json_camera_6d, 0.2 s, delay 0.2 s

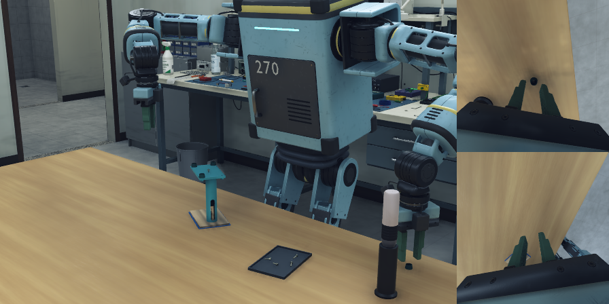R -243 -83 1882, 2 96 27, 27 -26 93, 24. L 420 238 1419, 1 96 27, 97 -8 24, 30. Base. Camera 650, -1 -96 -27
{"right": {"position": [-0.243, -0.083, 1.882], "rotation": [-0.964, -0.055, 0.261, 0.266, -0.263, 0.927], "gripper": 0.024}, "left": {"position": [0.420, 0.238, 1.419], "rotation": [-0.253, -0.255, 0.933, 0.967, -0.079, 0.240], "gripper": 0.030}, "base": [0.000, 0.000, 0.000]}

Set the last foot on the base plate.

{"right": {"position": [-0.243, -0.083, 1.883], "rotation": [-0.964, -0.056, 0.261, 0.266, -0.264, 0.927], "gripper": 0.024}, "left": {"position": [0.421, 0.240, 1.419], "rotation": [-0.251, -0.256, 0.933, 0.968, -0.078, 0.239], "gripper": 0.033}, "base": [0.000, 0.000, 0.000]}
